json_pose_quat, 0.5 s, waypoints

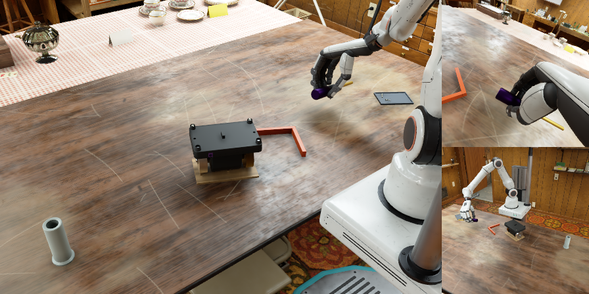R 535 -194 83, -3 32 -95, 98 17 3, 28, tips 22 44 176, 29 93 177, 6 92 177, -18 90 173, -39 92 155. Camera -271 785 766, 66 -46 -60, -58 -82 0
{"arm": {"position": [0.535, -0.194, 0.083], "rotation": [0.115, -0.632, -0.757, -0.117], "gripper": 0.028, "thumb": [0.022, 0.044, 0.176], "index": [0.029, 0.093, 0.177], "middle": [0.006, 0.092, 0.177], "ring": [-0.018, 0.090, 0.173], "little": [-0.039, 0.092, 0.155]}}

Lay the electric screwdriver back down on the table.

{"arm": {"position": [0.539, -0.217, 0.039], "rotation": [0.085, -0.631, -0.767, -0.074], "gripper": 0.013, "thumb": [0.024, 0.075, 0.165], "index": [0.029, 0.073, 0.171], "middle": [0.007, 0.082, 0.173], "ring": [-0.018, 0.085, 0.171]}}
